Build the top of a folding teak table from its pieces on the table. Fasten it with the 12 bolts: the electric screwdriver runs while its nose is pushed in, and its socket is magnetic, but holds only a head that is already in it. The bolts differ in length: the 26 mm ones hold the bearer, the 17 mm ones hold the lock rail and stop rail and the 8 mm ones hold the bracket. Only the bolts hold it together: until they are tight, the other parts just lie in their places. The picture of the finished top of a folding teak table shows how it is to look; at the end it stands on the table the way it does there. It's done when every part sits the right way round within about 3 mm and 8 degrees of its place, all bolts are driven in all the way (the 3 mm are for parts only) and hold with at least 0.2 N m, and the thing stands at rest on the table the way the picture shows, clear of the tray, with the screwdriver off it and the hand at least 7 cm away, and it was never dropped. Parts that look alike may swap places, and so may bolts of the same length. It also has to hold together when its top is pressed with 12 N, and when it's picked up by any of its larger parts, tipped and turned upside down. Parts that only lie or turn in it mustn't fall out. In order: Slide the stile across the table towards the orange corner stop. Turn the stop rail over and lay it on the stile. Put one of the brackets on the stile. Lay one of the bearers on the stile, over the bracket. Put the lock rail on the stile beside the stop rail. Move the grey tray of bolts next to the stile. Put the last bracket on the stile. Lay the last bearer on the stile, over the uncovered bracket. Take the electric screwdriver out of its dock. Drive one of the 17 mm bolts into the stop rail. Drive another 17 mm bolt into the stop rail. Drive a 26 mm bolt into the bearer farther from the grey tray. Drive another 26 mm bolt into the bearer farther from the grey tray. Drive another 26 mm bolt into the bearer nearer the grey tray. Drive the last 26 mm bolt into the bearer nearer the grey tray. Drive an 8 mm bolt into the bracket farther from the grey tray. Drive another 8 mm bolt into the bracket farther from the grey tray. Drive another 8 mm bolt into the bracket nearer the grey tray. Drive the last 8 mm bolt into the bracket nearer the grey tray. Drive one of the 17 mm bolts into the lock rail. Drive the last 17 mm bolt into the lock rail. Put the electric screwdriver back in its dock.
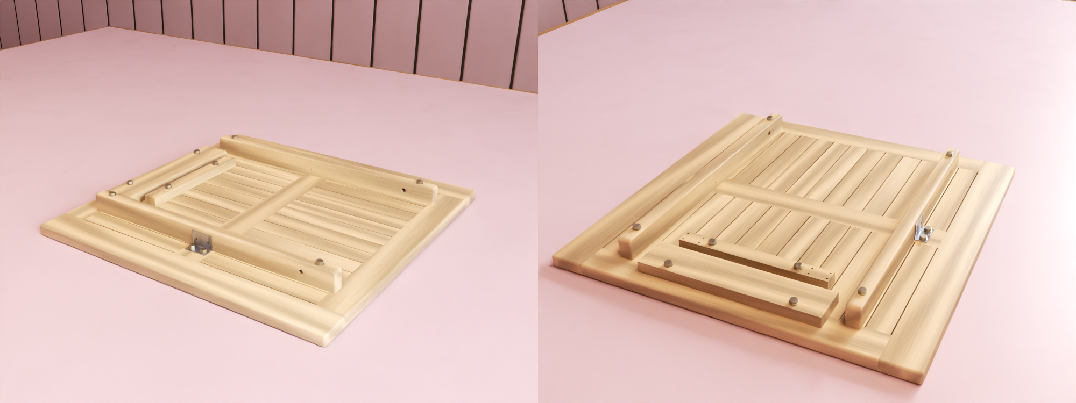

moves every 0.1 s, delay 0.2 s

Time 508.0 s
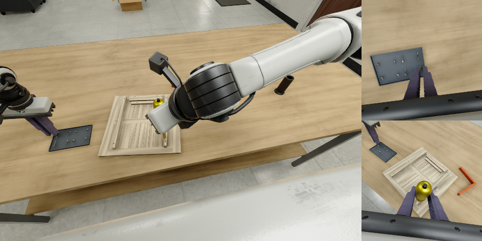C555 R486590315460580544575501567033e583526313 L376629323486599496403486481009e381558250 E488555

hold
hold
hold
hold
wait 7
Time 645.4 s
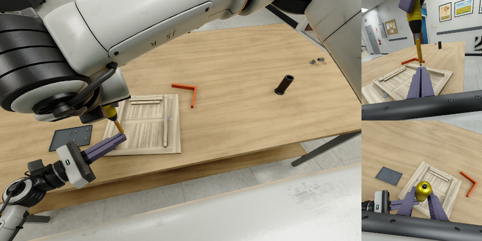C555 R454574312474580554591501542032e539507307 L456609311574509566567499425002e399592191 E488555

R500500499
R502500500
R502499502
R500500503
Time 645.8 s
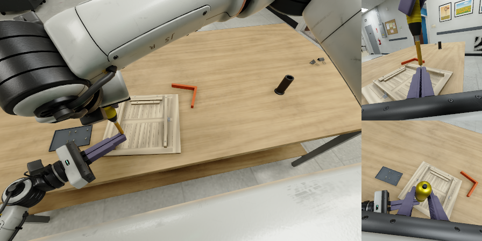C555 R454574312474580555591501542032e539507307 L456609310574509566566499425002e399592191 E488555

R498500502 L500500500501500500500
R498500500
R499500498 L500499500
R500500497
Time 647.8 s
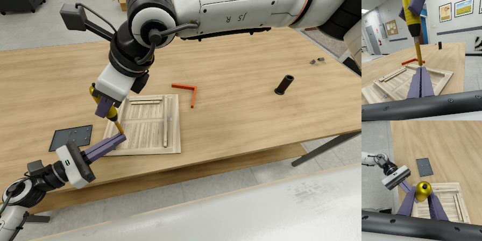C555 R453575310440580509518502598033e567518314 L456609310574509566567500425002e399592191 E488555

R501498503501514500500
hold
R500499501
hold
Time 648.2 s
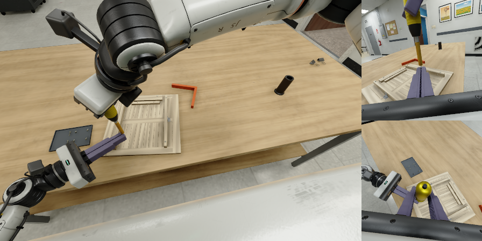C555 R453575311447580529549501587033e561512313 L456609311574508566567500425001e399592191 E488555

hold
hold
hold
hold
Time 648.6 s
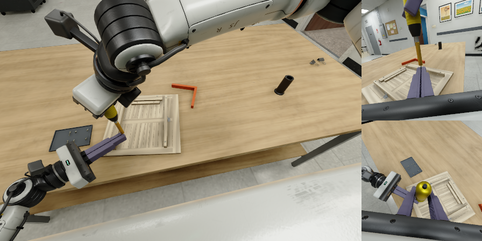C555 R453575311447580529549501587033e560512313 L456609311574509566567500425001e399592191 E488555

hold
hold
hold
hold
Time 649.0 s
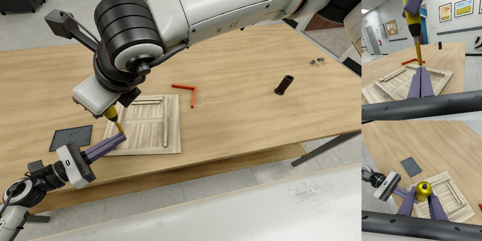C555 R453575311447580529549501587032e560512313 L456609311574509566567500426001e399592191 E488555

hold
hold
hold
hold
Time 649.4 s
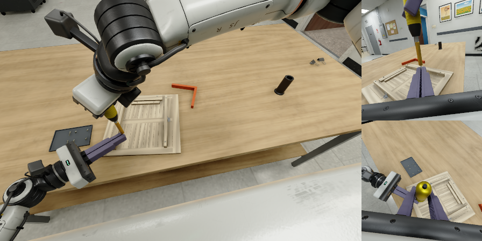C555 R453575311447580529549501587032e560512313 L456609311574509566567500426002e399592191 E488555

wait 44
L500501500500500500514
R501499501 L500501500500500500508
hold
hold
L500499500
R500500498499500500500
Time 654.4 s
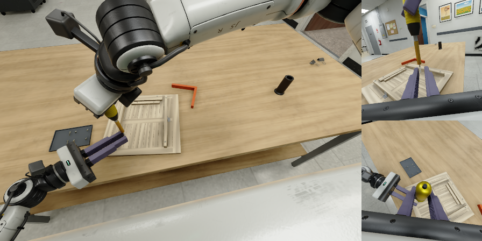C555 R453575311446579530549500587032e560512313 L456610310574509566567500425016e399592191 E488555

R500500499
hold
hold
hold
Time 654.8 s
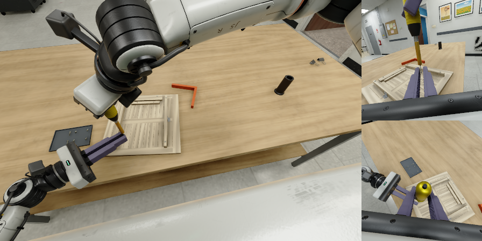C555 R453575311446579529549501587032e560512313 L456610310574509566567500425009e399592191 E488555

R500500499
hold
L499500499
L498500498
L495500496500500501500
L488500491500500503500
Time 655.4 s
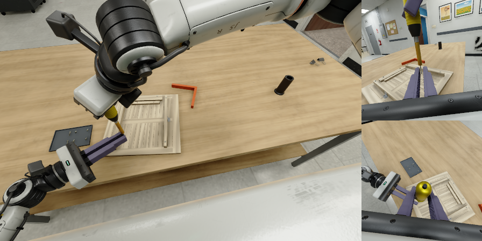C555 R453575311447579529549501587032e560512313 L455610310574509566567500426009e399592191 E488555

L483500490501501507504
L480502496503503514500
L479505504504504521500
R499500500 L479506509505505525500
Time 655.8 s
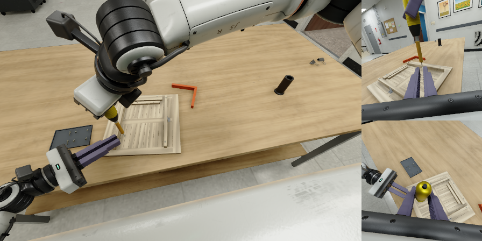C555 R453575311446579529549501587032e560512313 L451610307574512566566504425009e397589188 E488555

R494502500500501500500 L479506510505506526500
R483508502500502500500 L479507510504508527500
R473514503500503500500 L478507509504509527500
R467517503500504500500 L478507508503510526500
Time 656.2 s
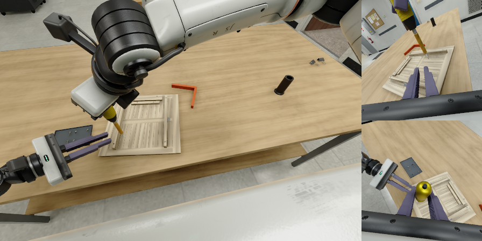C555 R451576311447579530550501587032e559512313 L440612311570537562551534421013e386580193 E488555

R470517503500504500500 L479507508503511525500
R482518502 L478506509502513524500
R493517502 L478505508501514524500
R499513501 L477505507501515524500
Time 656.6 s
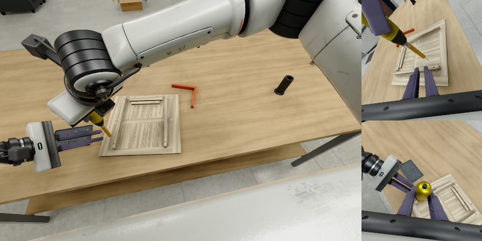C554 R438584313449580532554501584032e545516312 L431616314561559553520553418013e378571203 E488555

R500507500 L477506507500516523500
R500502499 L478507508499517522500
R500500499500501500500 L479507509499518521500
L478506507498519521500
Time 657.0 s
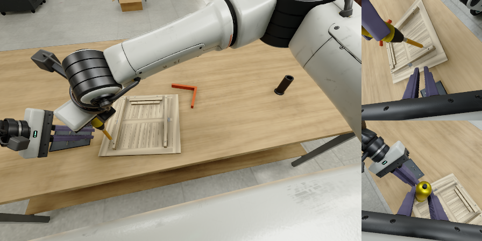C554 R437589313449580532554501584032e542520312 L421618318547578541481554418013e376569214 E488555

L477505506497519520500
R501499500 L476504507496520519500
L477504508495521518500
L478504507494521517500
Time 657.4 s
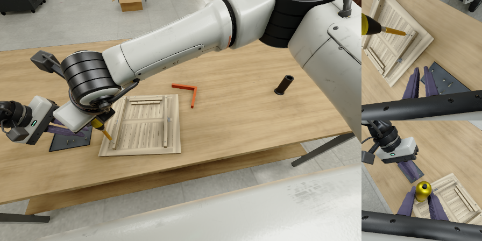C555 R437589313449580533555501583032e542520312 L411621321531591526444540428013e377569227 E488555

L478504506493521517500
L477503506492521516500
L479504506492520514500
L483508505493516510500
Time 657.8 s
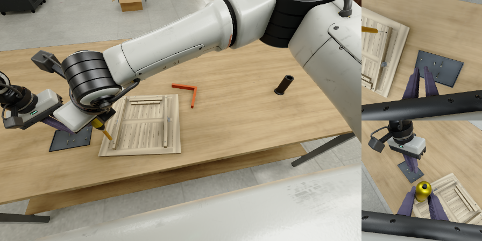C555 R437589313449580533555501584032e542520312 L401623324513599509416516448013e380566241 E488555

L489513504495511507500
L495516502
L499515500
L500509499
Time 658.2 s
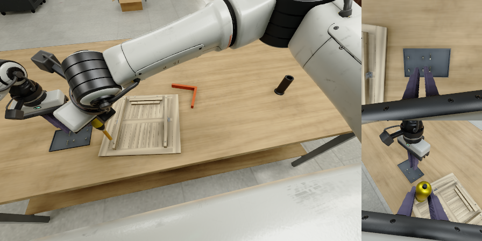C555 R437589313449580533555501584032e542520312 L395627326500600498406500467013e384564251 E488555

hold
L500501500
hold
hold
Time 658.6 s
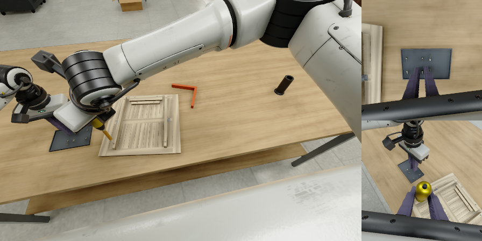C555 R437589313449580532555501584032e542520312 L394630326500600499406500467013e385565251 E488555

hold
hold
hold
hold
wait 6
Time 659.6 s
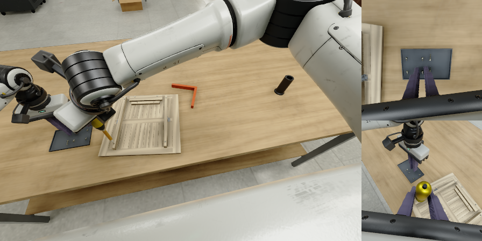C555 R437589313449580532555501584032e542520312 L394630326500600499406500467013e385565251 E488555

hold
hold
hold
hold
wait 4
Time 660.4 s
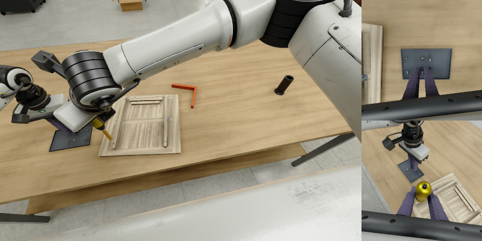C555 R437589313449580532555501584032e542520312 L394630326500600499406500467013e385565251 E488555

hold
hold
hold
hold
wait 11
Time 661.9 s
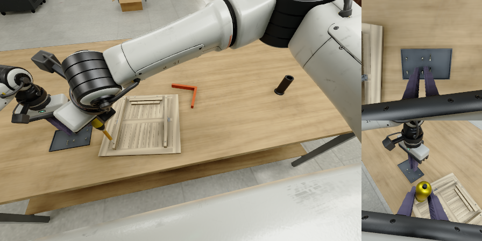C555 R437589313449580532555501584032e542520312 L394630326500600499406500467013e385565251 E488555

hold
hold
hold
hold
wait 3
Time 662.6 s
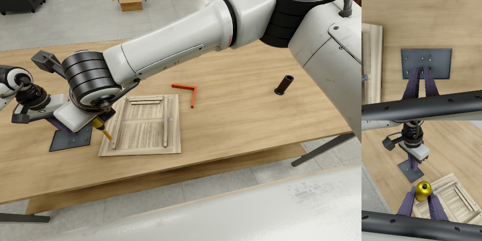C555 R437589313449580532555501584032e542520312 L394630326500600499406500467013e385565251 E488555

hold
hold
hold
hold
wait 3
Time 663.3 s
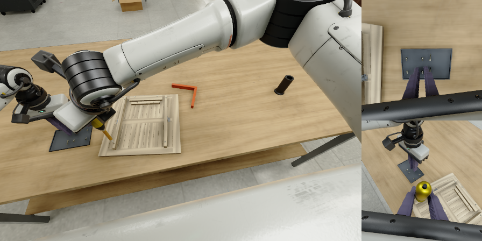C555 R437589313449580532555501584032e542520312 L394630326500600499406500467013e385565251 E488555

hold
R500500500 L500505500
R499501500 L500512500
R499503500 L500513499
R499503500 L499508500
R499503500
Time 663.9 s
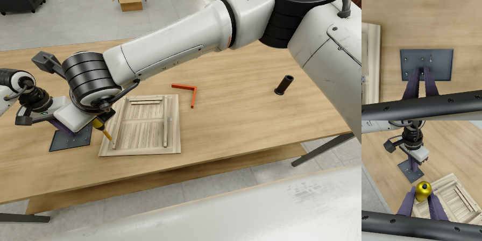C555 R437590313449580532555501584032e542520312 L394634326500600498406500466013e385566251 E488555

R499502500 L500501500500501500495
R500502499 Le502504500
R500501498 L500501500500500500495
hold
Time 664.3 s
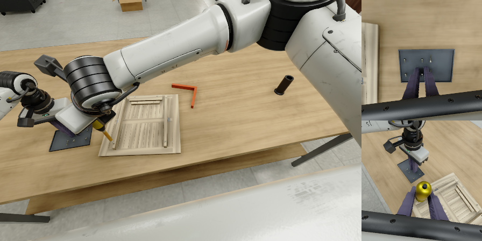C554 R437591313449580533555501584032e541521312 L394635326500600499406500467013e386567251 E488555

R501499500 L501501501500500500497
R501499501
R500499502
L501501499
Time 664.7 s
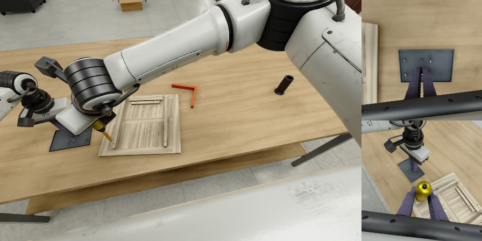C554 R437592313449580533555501584032e541521312 L394635326500600499406499467007e386567251 E488555

R498499500 L501501498
R499500499 L502500496
R501502499 L503500495
L502500496
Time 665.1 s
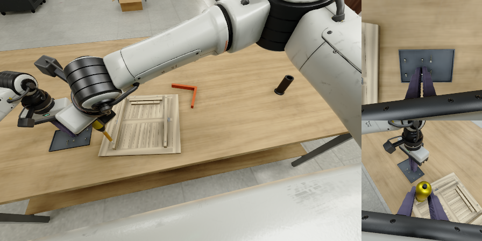C555 R436592313449580532555501584032e541521312 L394635325500600499406499467006e386567250 E488555

L502500496500500500505
hold
hold
hold
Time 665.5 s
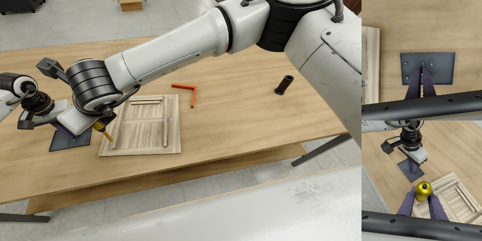C555 R437592313449580532555501584032e541521312 L395635323500600499406499467006e385568249 E488555

hold
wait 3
L500499500500500500503
L499497502500500500503
L499494503500500500503
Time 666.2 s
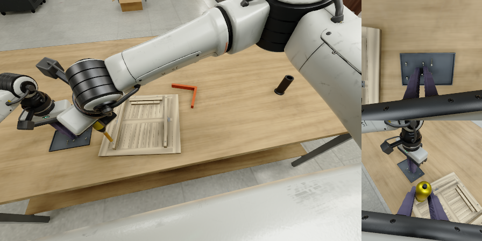C555 R437592313449580532555501584032e541521312 L395635323500600499406499467011e385568249 E488555

L498494507500500500503
L496495512500500500496
L496498512
L497499509
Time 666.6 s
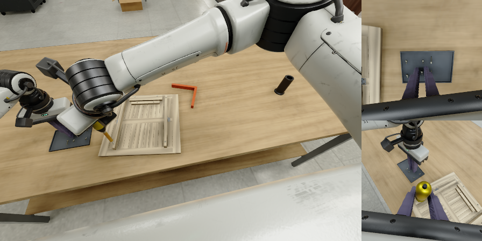C554 R437592313449580532555501584032e541521312 L395633325500600499406499467014e385567250 E488555

L499499505
hold
hold
hold
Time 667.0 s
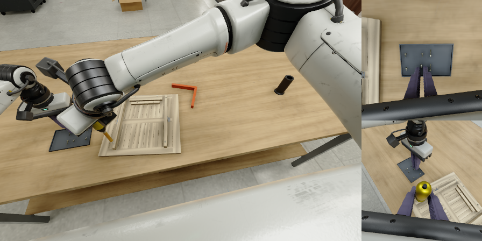C555 R437592313449580532555501584032e541521312 L394632329500600498406499467009e387566254 E488555

hold
hold
hold
hold
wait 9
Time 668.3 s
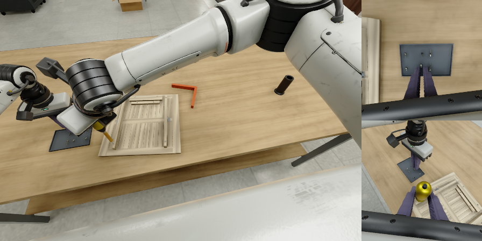C555 R437592313449580532555501584032e541521312 L394632329500600499406499467009e387566254 E488555

hold
hold
hold
hold
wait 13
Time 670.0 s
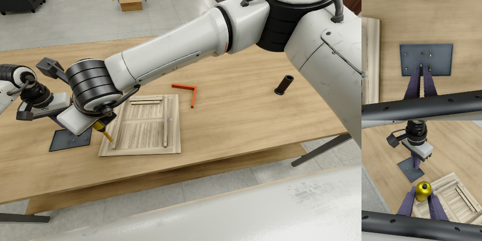C555 R437592313449580532555501584032e541521312 L394632329500600499406499467009e387566254 E488555

hold
hold
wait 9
R501501500 L500501500
R501504499 L500503500500502500500
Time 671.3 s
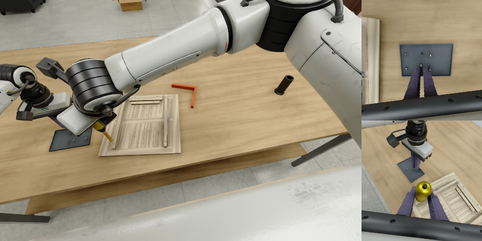C555 R437592313449580532555501584032e541521312 L394632329500600499406499467009e387566254 E488555

R501507499 L501505500500503500500
R500507499 L501506500500503500500
R499505500 L500506501500502500500
R499502499 L500504501500501500500
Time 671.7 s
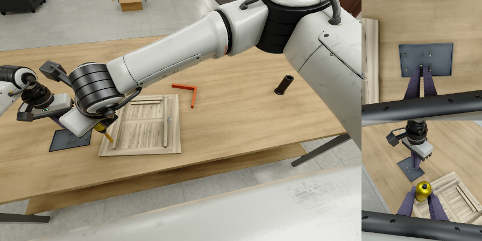C555 R437594313449580532555501584032e541523312 L394633329500600499405499469009e388566254 E488555

R500501498 L500501500500501500497
R502500499
R503499501 L500501500500500500497
R502499503
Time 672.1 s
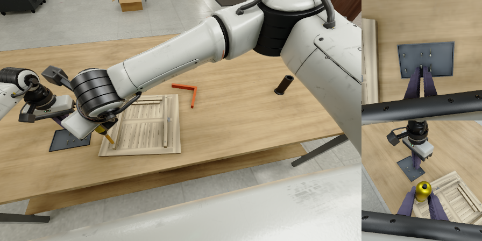C554 R437596312449580533555501583032e540523312 L394635329500600499404499472009e388566254 E488555

R500499503 L500501500500500500497
R498499501
R498499499 L500500499
R500500497501500500500 L500498499
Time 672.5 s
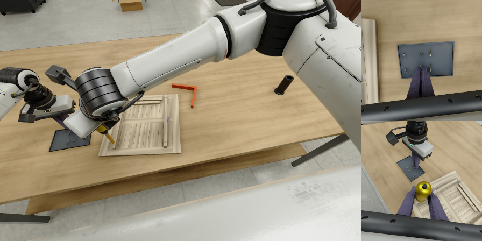C554 R437596313449580532555502584032e542524313 L394635330500600499404499472002e388566254 E488555

R502500497 L501492499500499500500
R503499500 L502477500500498499500
R502499502 L506468500500496496500
R500500502 L517474503499490491500
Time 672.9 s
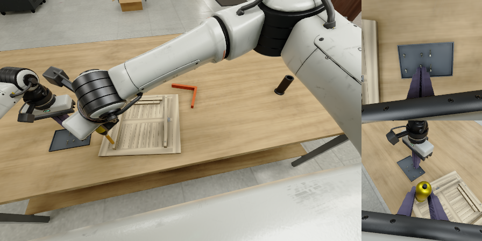C555 R437596312449579533555501584032e541524312 L394633329500600499404499471002e388566254 E488555

R498500501 L528487505497483487500
R498500499 L535495507495480485500
R499499498 L538498507495479483500
R500500498 L538498507494479483500e513511508
